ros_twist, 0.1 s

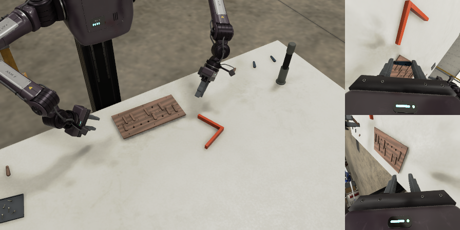R 412 -204 118, -23 64 -73, 36 -64 -68, 32. L 469 263 99, 23 -61 -76, 46 -62 64, 50. Base. Camera 1348 -391 1148, -58 34 -74, 51 86 0

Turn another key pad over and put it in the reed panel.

right_twist: {linear: {x: 0.031, y: 0.139, z: 0.038}, angular: {x: 1.12, y: -0.75, z: 0.89}}
right_gripper: {position: 0.032}
left_twist: {linear: {x: -0.046, y: -0.231, z: 0.043}, angular: {x: -0.57, y: -0.41, z: -0.15}}
left_gripper: {position: 0.040}
cmd_vel: {linear: {x: 0.000, y: 0.000}, angular: {z: 0.00}}
